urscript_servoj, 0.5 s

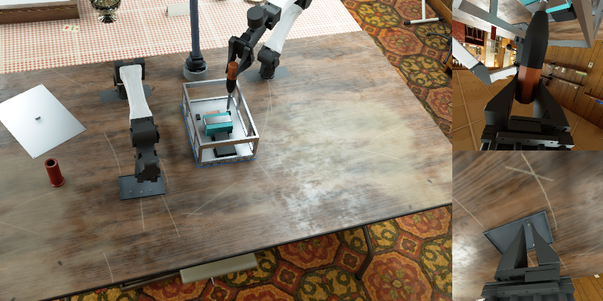R joints 0 44 62 74 88 13, 472 -283 797, -1 3 -100, 23 97 3, 15. L joints 53 -42 136 15 93 1, 255 60 980, 61 -72 -33, 76 65 0, 34. Camera 1401 -410 2071, -58 25 -78, 29 95 9
servoj([0.0038, 0.7754, 1.0871, 1.2856, 1.5372, 0.2312]) # right
rq_move(205) # right
servoj([0.9168, -0.7268, 2.3755, 0.2605, 1.6232, 0.0158]) # left
rq_move(140) # left

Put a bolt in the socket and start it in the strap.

servoj([0.0187, 0.8134, 1.0407, 1.2898, 1.5727, 0.2029]) # right
rq_move(174) # left
